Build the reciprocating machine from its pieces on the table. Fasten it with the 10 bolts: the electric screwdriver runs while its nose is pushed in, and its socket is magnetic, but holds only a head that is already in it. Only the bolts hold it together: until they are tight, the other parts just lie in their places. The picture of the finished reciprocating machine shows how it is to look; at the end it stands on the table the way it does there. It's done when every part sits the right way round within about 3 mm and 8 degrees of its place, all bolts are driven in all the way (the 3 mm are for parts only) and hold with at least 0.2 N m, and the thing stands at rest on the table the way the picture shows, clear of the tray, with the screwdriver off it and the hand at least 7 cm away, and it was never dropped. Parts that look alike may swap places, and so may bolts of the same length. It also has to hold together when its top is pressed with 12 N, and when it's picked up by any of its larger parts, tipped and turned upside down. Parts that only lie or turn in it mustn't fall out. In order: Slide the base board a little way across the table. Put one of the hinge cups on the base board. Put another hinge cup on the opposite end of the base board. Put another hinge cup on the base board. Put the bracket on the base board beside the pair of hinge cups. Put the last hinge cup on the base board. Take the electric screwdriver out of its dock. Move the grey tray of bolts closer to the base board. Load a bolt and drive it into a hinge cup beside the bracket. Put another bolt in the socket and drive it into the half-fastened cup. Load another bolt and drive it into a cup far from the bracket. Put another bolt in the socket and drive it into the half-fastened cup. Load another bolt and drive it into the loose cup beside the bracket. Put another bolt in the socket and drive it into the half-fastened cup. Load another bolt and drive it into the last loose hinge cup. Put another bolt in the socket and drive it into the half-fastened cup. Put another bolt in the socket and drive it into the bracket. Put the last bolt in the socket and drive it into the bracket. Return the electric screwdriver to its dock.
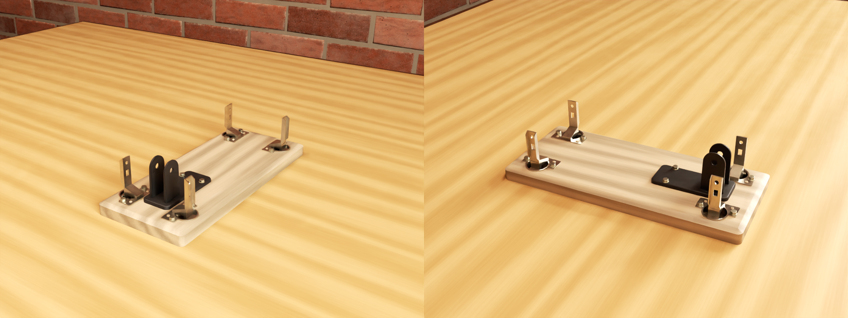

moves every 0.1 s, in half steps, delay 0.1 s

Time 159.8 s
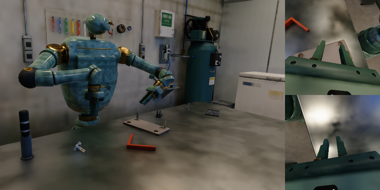C512 R440586519499600499577500437023e374535490 L504576553434567466463510592041e537540642

L565508572504506482503
L565508572504506482497
L565506572504506482500
L566506575505506482500
L566504575505508482500
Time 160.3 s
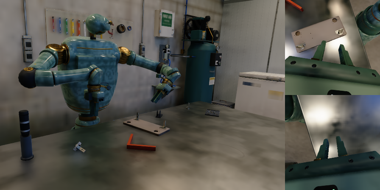C512 R440586519499600499577500437023e374535490 L522578572445578471470513594038e538533658

L566504575505508482500
L566506575505506482500
L563508574506506484503
L563508574506508484500
L565508572504508482494
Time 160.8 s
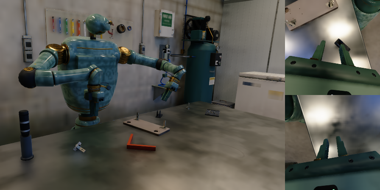C512 R440586519499600499577500437023e374535490 L542580595458588479479513597041e536525673

L565506574505506482500
L566504575506506484494
L566504575506508484500
L565506574506508484500
L567504573506506484500
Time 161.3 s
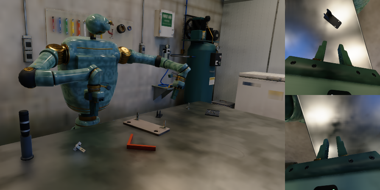C512 R440586519499600499577500437023e374535490 L559582614469594485487512598033e534521680

L567502571507506481500
L563502572507506481500
L561504573506508484503
L563504572508508483500
L565504572508508483494
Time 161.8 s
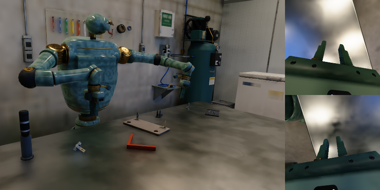C512 R440586519499600499577500437023e374535490 L577583634483598492495508600036e532517685

L567504571508508483500
L564508568506506484500
L554516562507506486500
L542524549507504488500
L530530533504502491500
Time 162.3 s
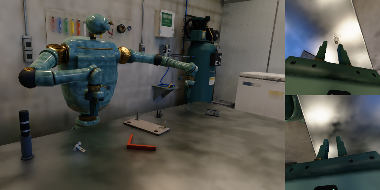C512 R440586519499600499577500437023e374535490 L594586652497600499502501600031e531518685

L517530518502502493500
L506524507
L500516500
hold
hold
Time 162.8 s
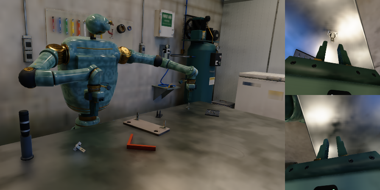C512 R440586519499600499577500437023e374535490 L597592656500600500503500600031e532520684

L500500500
hold
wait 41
L500502500
L500510500
L498522501
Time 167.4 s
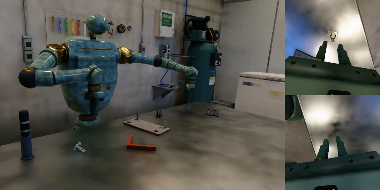C512 R440586519499600499577500437023e374535490 L597593656500600500503500600031e532520683

L499532502
L499534502
L500532500500502500500
L500526500
L500516500
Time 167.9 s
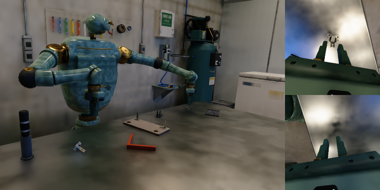C512 R440586519499600499577500437023e374535490 L597602656500600500504500600031e533524681

L498506501
hold
hold
L500500500500500500470
hold
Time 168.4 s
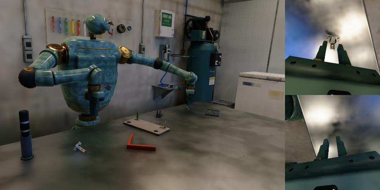C512 R440586519499600499577500437023e374535490 L597603656500600500504500600031e533525681

hold
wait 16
L500496500
L500488500
L498478501
L497466495500502500500
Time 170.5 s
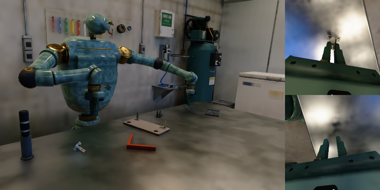C512 R440586519499600499577500437023e374535490 L597602656500600500504500600011e533525681

L492458488500506500500
L484458473500512500500
L475464455498520501500
L466478437499530502500
L459488424501536502500
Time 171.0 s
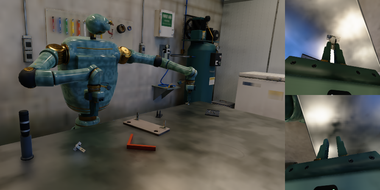C512 R440586519499600499577500437023e374535490 L593592648501600500517500599011e532520684

L457494416500538500500
L455494417500538500500
L453494417500540500500
L452496415498540501500
L451494418499538502500e512512468
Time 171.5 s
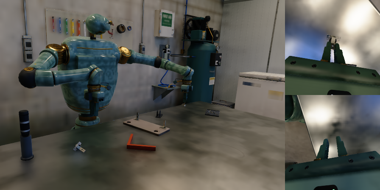C512 R440586519499600499577500437023e374535490 L582590627501600500548499588011e533523680

L451490420501540502500
L453490417500540500500
L453492417500538500500
L453494419500538500500
L451494418500540500500
